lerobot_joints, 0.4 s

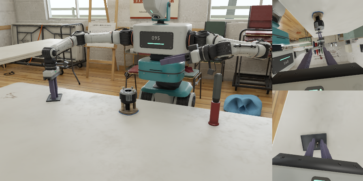R joints 86 72 -94 80 -90 82 -104, 460 -510 17, 0 0 -100, 93 37 0, 23. L joints 74 75 -68 107 157 -62 107, 410 149 273, 0 -97 -26, 100 0 0, 50. Torso joints 261. Base. Camera 1467 507 515, -85 -41 -33, -43 90 -1
{"right_j1.pos": 86.3, "right_j2.pos": 72.2, "right_j3.pos": -94.4, "right_j4.pos": 80.1, "right_j5.pos": -89.8, "right_j6.pos": 82.2, "right_j7.pos": -103.7, "right_grip.pos": 18, "left_j1.pos": 73.9, "left_j2.pos": 74.9, "left_j3.pos": -68.3, "left_j4.pos": 107.2, "left_j5.pos": 156.9, "left_j6.pos": -62.3, "left_j7.pos": 106.7, "left_grip.pos": 39, "t1.pos": 260.9, "forward.pos": 0.0, "left.pos": 0.0, "turn_left.pos": 0.0}

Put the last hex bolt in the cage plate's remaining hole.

{"right_j1.pos": 86.4, "right_j2.pos": 72.3, "right_j3.pos": -94.3, "right_j4.pos": 80.1, "right_j5.pos": -89.8, "right_j6.pos": 82.3, "right_j7.pos": -104.2, "right_grip.pos": 0, "left_j1.pos": 73.8, "left_j2.pos": 74.9, "left_j3.pos": -68.2, "left_j4.pos": 107.1, "left_j5.pos": 157.1, "left_j6.pos": -62.3, "left_j7.pos": 106.5, "left_grip.pos": 39, "t1.pos": 260.9, "forward.pos": 0.0, "left.pos": 0.0, "turn_left.pos": 0.0}
